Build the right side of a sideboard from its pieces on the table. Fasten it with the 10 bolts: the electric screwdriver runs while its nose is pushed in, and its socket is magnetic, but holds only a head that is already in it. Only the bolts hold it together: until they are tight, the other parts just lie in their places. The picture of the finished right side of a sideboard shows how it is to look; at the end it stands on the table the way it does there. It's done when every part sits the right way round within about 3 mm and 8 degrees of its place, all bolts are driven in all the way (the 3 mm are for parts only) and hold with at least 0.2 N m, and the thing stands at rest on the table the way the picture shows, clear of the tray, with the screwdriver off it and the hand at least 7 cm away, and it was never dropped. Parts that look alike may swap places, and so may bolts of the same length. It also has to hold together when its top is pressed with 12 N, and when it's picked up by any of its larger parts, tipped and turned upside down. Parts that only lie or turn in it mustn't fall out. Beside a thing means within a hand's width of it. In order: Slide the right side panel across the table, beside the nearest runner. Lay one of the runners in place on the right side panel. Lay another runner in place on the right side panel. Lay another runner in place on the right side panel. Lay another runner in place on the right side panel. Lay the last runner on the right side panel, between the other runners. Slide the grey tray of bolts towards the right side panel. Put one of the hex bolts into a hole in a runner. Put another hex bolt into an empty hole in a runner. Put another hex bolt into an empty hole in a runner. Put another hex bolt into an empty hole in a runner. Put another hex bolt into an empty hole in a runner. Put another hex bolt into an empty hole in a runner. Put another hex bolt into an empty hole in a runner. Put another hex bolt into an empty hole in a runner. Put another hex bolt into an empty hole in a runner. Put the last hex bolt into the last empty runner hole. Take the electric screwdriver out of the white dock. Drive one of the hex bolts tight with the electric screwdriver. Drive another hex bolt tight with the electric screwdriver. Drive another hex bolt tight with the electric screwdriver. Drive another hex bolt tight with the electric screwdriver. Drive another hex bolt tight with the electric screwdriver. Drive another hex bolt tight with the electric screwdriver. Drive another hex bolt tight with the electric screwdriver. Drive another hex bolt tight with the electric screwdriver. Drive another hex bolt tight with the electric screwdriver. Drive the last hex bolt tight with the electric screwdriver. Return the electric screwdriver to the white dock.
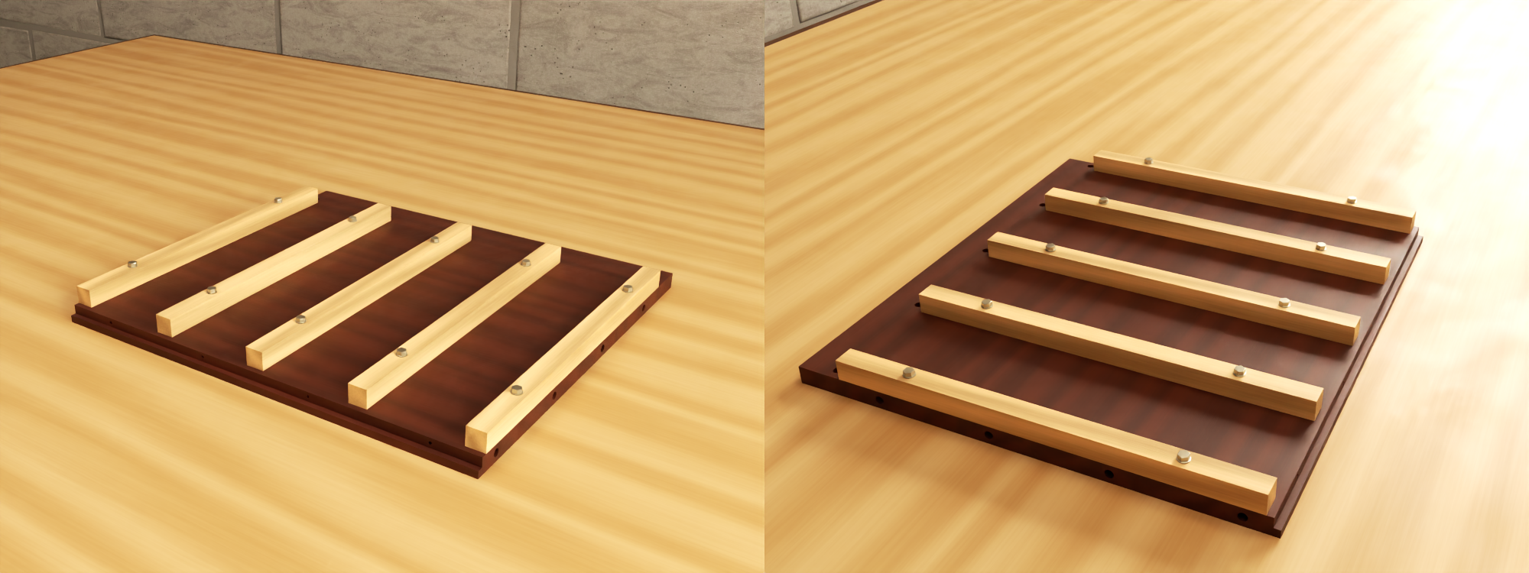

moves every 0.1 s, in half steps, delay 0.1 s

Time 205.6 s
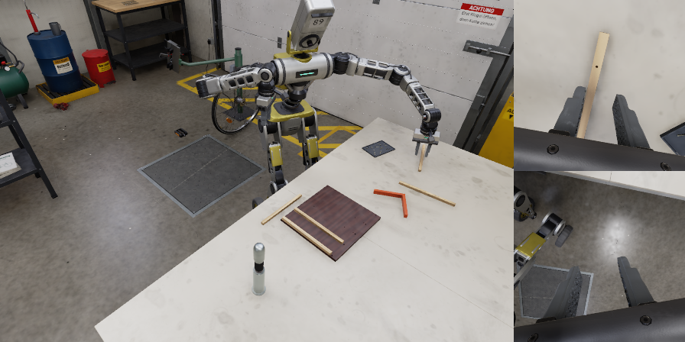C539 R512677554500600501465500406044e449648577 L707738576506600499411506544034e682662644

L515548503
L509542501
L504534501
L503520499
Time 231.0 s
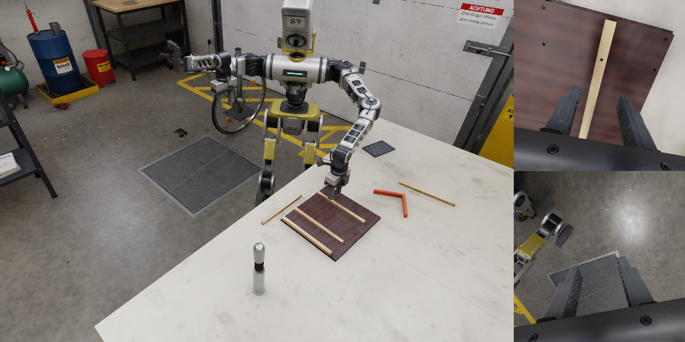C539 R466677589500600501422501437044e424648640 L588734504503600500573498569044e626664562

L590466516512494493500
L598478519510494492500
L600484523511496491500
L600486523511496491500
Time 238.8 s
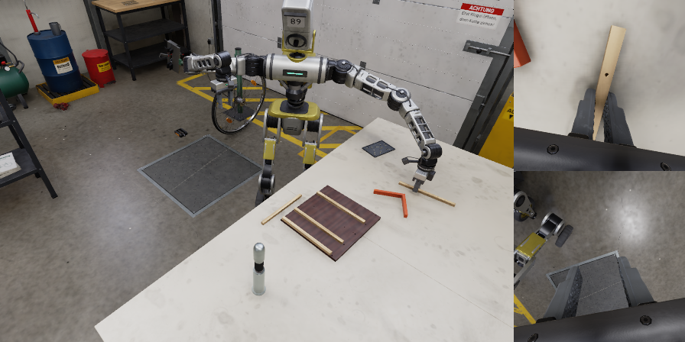C539 R466677589500600501422501437044e424648640 L684750526501600501562499578011e664668589

hold
hold
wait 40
L500492500
L500474500
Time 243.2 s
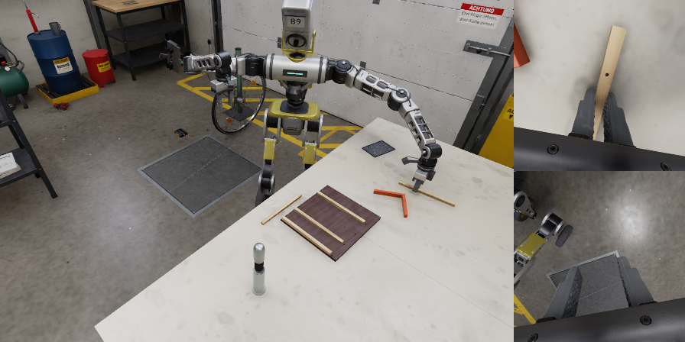C539 R466677589500600501422500437044e424648640 L685750526501600501562499578011e664668589

L496448502
L492426504e523458523
L479414506500506500500
L463414509502514501500
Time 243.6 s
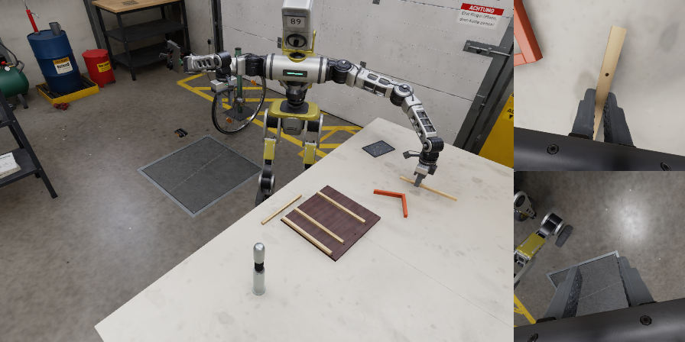C539 R466677589500600501422500437044e424648640 L684739526501600501562499578011e668662592

L446420512502520501500
L437426516502524501500
L430430519500524500500
L426432518500524500500
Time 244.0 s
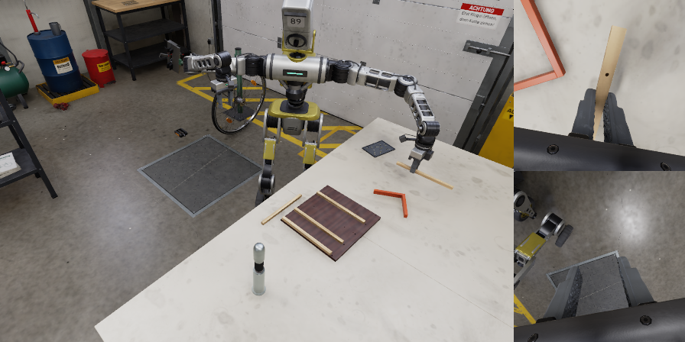C539 R466677589500600501422501437044e424648640 L673722529501600501573498569011e672656599

L425436520502526501500
L423438519502526501500
L423440519502524501500
L422440520502524501500
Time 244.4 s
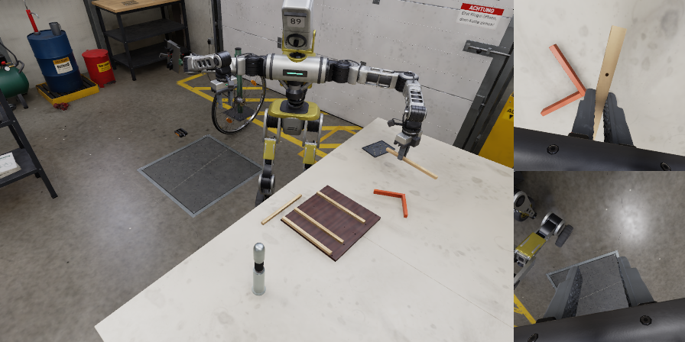C539 R466677589500600501422501437044e424648640 L657707532502600500584498554011e674653602

L419442521501524503500
L415446520499526502500
L414450518500526500500
L414456518502528501500e480480465
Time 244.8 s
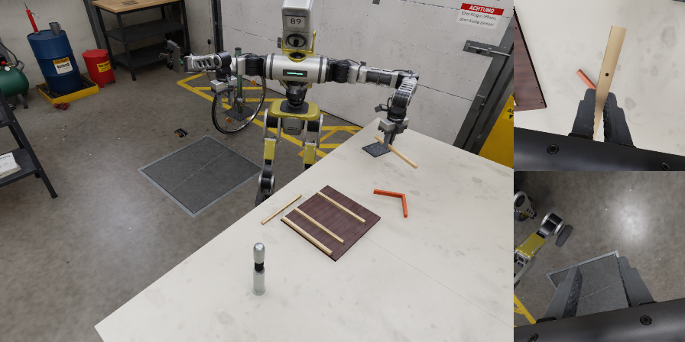C539 R466677589500600501422500437044e424648640 L639694537501600500593499537011e672651599

Re500500500 L414460518502530501500
L412466521500532500500e472482462
L411468523500534500500
L410466524500534500500
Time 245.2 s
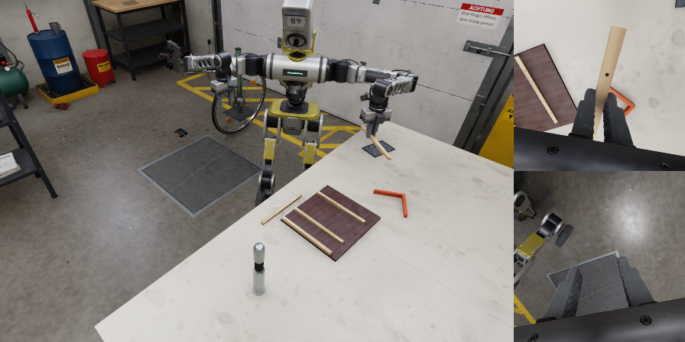C539 R466677589500600501422501437044e424649640 L620686540501600500599499515011e667648591

L409472526502532501500
L408478523502532501500
L407480520500532500500
L412480521499530502500
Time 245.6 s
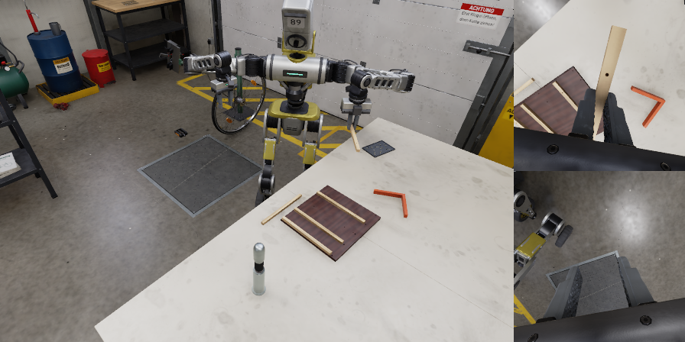C539 R466677589500600501422500437044e424649640 L599679545501600500599499490011e658644581

L429484518499524502500
L449488512500516500500e467482478
L471494507502508501500
hold
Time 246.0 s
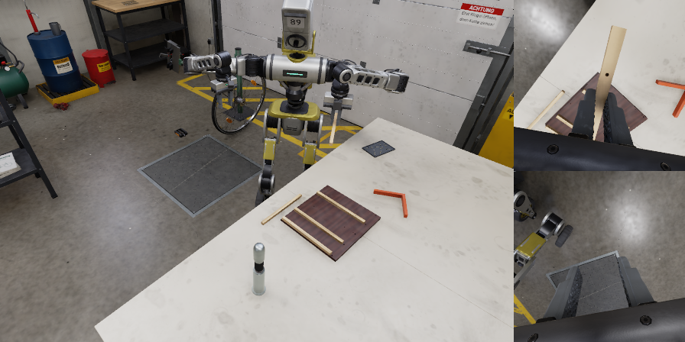C539 R466677589500600501422500437044e424649640 L584676549502600499596498472011e648640573

L500500500
hold
hold
hold
